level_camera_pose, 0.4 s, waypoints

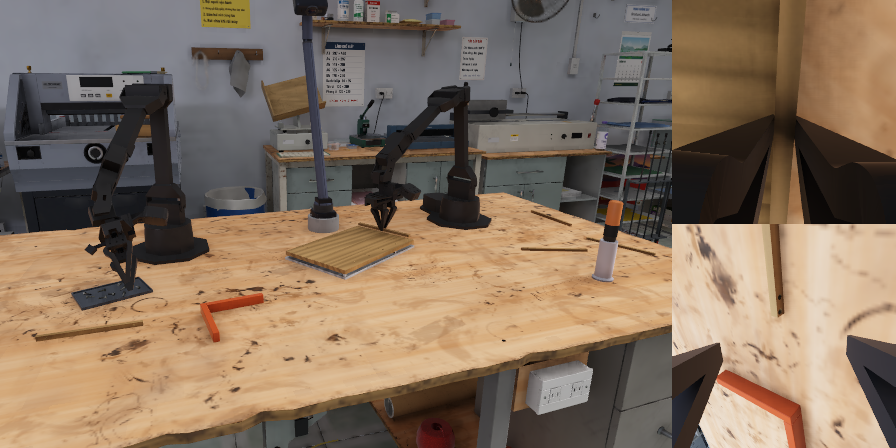R -414 397 904, 39 77 -49, -27 61 75, 61. L 145 429 1385, 1 100 0, 65 0 76, 8. Camera 1230, 0 29 96, 100 -1 0
R396599476539577451473561575061 L536607596501600500565500576008

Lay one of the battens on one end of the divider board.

L536608597501600500565500576000
